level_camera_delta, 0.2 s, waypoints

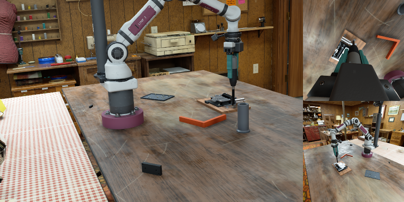R 320 295 1506, -1 100 1, -68 0 -73, 33. Camera 450, -2 25 97, 100 7 0

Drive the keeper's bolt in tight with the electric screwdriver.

R509500501500500500490
